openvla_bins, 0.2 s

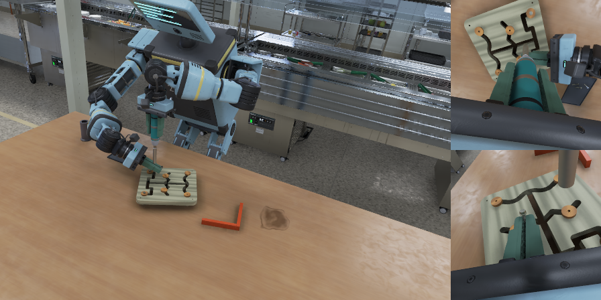R -253 71 1339, 84 51 20, -9 49 -87, 3. L -240 -64 1212, -11 87 48, -90 -29 32, 30. Base. Camera 838, 11 -86 -50

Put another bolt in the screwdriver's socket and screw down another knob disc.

134 119 127 124 148 93 0 139 119 147 128 128 128 3 128 128 128
